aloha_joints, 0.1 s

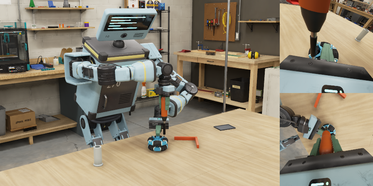R joints 113 7 -88 86 -90 92 -13, 476 34 227, 1 0 -100, 100 3 1, 34. L joints 70 36 -93 113 -29 -39 -94, 472 -8 85, 70 -66 -29, -69 -73 0, 0. Torso joints 440. Base. Camera 1824 -1125 707, -78 58 -22, 60 80 -1
[1.230, 0.620, -1.620, 1.969, -0.511, -0.673, -1.647, 0.00, 1.980, 0.119, -1.528, 1.495, -1.569, 1.613, -0.226, 0.31, 0.440, 0.000, 0.000, 0.000]

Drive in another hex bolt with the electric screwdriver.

[1.235, 0.615, -1.631, 1.956, -0.491, -0.672, -1.653, 0.00, 1.982, 0.119, -1.525, 1.492, -1.566, 1.614, -0.230, 0.00, 0.440, 0.000, 0.000, 0.000]
